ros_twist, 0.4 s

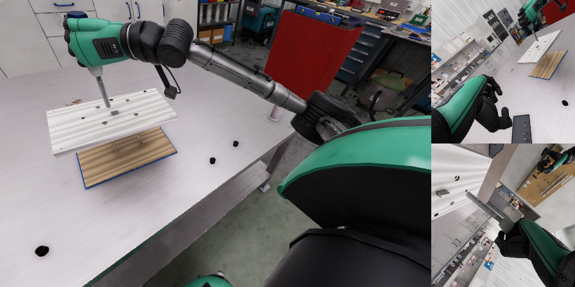R 626 -136 329, 100 2 -8, -3 99 -13, 0, tips 35 64 102, 20 39 67, 6 37 67, -9 34 61, -22 32 59. L 456 268 252, 28 -20 -94, -77 54 -34, 18, tips 17 -24 106, 17 -70 108, 6 -44 74, -10 -40 66, -21 -39 60. Base. Head -41 39. Camera 139 -56 494, 47 -51 -72, -65 -75 11

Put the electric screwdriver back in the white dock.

right_twist: {linear: {x: -0.063, y: -0.194, z: 0.016}, angular: {x: 0.15, y: -0.17, z: -0.63}}
right_gripper: {position: 0.000}
right_thumb: {thumb_x: 0.000, thumb_y: 0.000, thumb_z: 0.000}
right_index: {index_x: 0.000, index_y: 0.000, index_z: 0.000}
right_middle: {middle_x: -0.002, middle_y: 0.000, middle_z: 0.002}
right_ring: {ring_x: 0.001, ring_y: 0.002, ring_z: -0.001}
right_little: {little_x: 0.001, little_y: 0.000, little_z: 0.002}
left_twist: {linear: {x: 0.000, y: 0.000, z: 0.000}, angular: {x: 0.00, y: 0.00, z: 0.00}}
left_gripper: {position: 0.018}
left_thumb: {thumb_x: 0.000, thumb_y: 0.000, thumb_z: 0.000}
left_index: {index_x: 0.000, index_y: 0.000, index_z: 0.000}
left_middle: {middle_x: 0.000, middle_y: 0.000, middle_z: 0.000}
left_ring: {ring_x: 0.000, ring_y: 0.000, ring_z: 0.000}
left_little: {little_x: 0.000, little_y: 0.000, little_z: 0.000}
cmd_vel: {linear: {x: 0.000, y: 0.000}, angular: {z: 0.000}}
head: {pan: 0.00, tilt: 0.00}
